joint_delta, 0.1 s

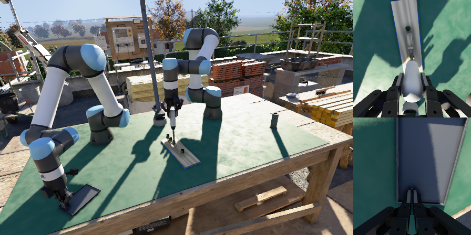R joints -31 23 114 137 90 12, 584 -579 28, -1 0 -100, 69 73 0, 2. L joints 41 3 106 110 90 41, 346 -8 223, 2 -2 -100, 0 -100 2, 32. Camera 1313 -317 676, -85 29 -43, 35 94 -5

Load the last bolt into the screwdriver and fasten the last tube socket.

R500494498493500500498 L500499499499500500490
